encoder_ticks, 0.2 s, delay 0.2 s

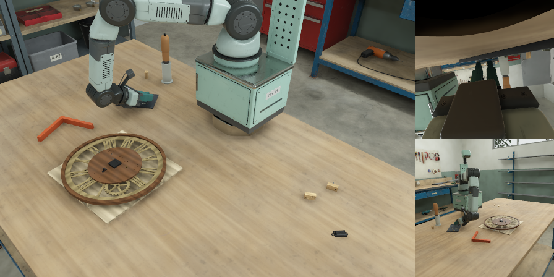R joints 32 75 -7 95 -31 68 -13, 162 -322 29, -89 -4 -45, 4 -100 0, 13. Camera 889 698 791, -57 -54 -62, -70 71 2
2414,2902,1964,3125,1697,2823,1898,13

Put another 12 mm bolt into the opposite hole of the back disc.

2471,2896,1971,3033,1779,2929,1873,20
